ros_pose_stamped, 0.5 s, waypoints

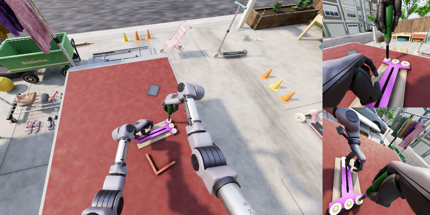R 646 -55 929, -4 3 -100, 33 94 1, 23, tips 15 28 124, 22 65 125, 5 67 125, -12 43 56, -28 40 51. L 570 68 802, -7 -54 -84, -94 32 -13, 5, tips 16 -32 108, 22 -60 109, 5 -44 74, -11 -40 66, -27 -38 59. Base. Head 0 58. Camera 229 0 1627, 53 0 -85, 0 -100 0
right_pose: {position: {x: 0.6462, y: -0.0548, z: 0.9290}, orientation: {x: -0.168, y: -0.985, z: -0.010, w: 0.022}}
right_gripper: {position: 0.0228}
right_thumb: {thumb_x: 0.0153, thumb_y: 0.0283, thumb_z: 0.1239}
right_index: {index_x: 0.0221, index_y: 0.0654, index_z: 0.1253}
right_middle: {middle_x: 0.0050, middle_y: 0.0668, middle_z: 0.1253}
right_ring: {ring_x: -0.0118, ring_y: 0.0427, ring_z: 0.0556}
right_little: {little_x: -0.0277, little_y: 0.0401, little_z: 0.0511}
left_pose: {position: {x: 0.5699, y: 0.0676, z: 0.8016}, orientation: {x: 0.542, y: -0.791, z: 0.213, w: 0.189}}
left_gripper: {position: 0.0050}
left_thumb: {thumb_x: 0.0158, thumb_y: -0.0318, thumb_z: 0.1083}
left_index: {index_x: 0.0221, index_y: -0.0601, index_z: 0.1094}
left_middle: {middle_x: 0.0050, middle_y: -0.0435, middle_z: 0.0740}
left_ring: {ring_x: -0.0113, ring_y: -0.0399, ring_z: 0.0658}
left_little: {little_x: -0.0270, little_y: -0.0376, little_z: 0.0592}
base: {forward: 0.0000, left: 0.0000, turn_left: 0.000}
head: {pan: -0.001, tilt: 1.012}

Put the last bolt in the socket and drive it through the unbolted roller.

right_pose: {position: {x: 0.6440, y: -0.0547, z: 0.9236}, orientation: {x: -0.168, y: -0.985, z: -0.010, w: 0.022}}
right_gripper: {position: 0.0080}
right_thumb: {thumb_x: 0.0183, thumb_y: 0.0583, thumb_z: 0.1119}
right_index: {index_x: 0.0211, index_y: 0.0493, index_z: 0.1194}
right_middle: {middle_x: 0.0040, middle_y: 0.0518, middle_z: 0.1193}
right_ring: {ring_x: -0.0116, ring_y: 0.0424, ring_z: 0.0560}
right_little: {little_x: -0.0275, little_y: 0.0401, little_z: 0.0510}
left_pose: {position: {x: 0.5692, y: 0.0676, z: 0.8014}, orientation: {x: 0.542, y: -0.791, z: 0.213, w: 0.189}}
left_gripper: {position: 0.0049}
left_thumb: {thumb_x: 0.0159, thumb_y: -0.0319, thumb_z: 0.1083}
left_index: {index_x: 0.0225, index_y: -0.0602, index_z: 0.1095}
left_middle: {middle_x: 0.0050, middle_y: -0.0435, middle_z: 0.0741}
left_ring: {ring_x: -0.0114, ring_y: -0.0399, ring_z: 0.0658}
left_little: {little_x: -0.0271, little_y: -0.0376, little_z: 0.0593}
head: {pan: 0.001, tilt: 1.012}
